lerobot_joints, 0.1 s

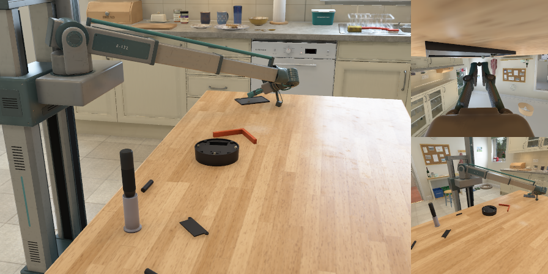R joints -41 74 272 272 53 -108 61, 595 695 37, -84 29 -47, -32 -95 0, 8. Torso joints 685. Base. Camera 947 -1537 674, -24 90 -36, 97 25 -2
{"j1.pos": -40.6, "j2.pos": 74.4, "j3.pos": 272.1, "j4.pos": 272.1, "j5.pos": 53.1, "j6.pos": -107.8, "j7.pos": 60.7, "grip.pos": 9, "t1.pos": 685.0, "forward.pos": 0.0, "left.pos": 0.0, "turn_left.pos": 0.0}

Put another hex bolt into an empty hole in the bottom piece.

{"j1.pos": -40.5, "j2.pos": 74.5, "j3.pos": 271.7, "j4.pos": 271.7, "j5.pos": 53.1, "j6.pos": -107.9, "j7.pos": 60.8, "grip.pos": 0, "t1.pos": 685.0, "forward.pos": 0.0, "left.pos": 0.0, "turn_left.pos": 0.0}
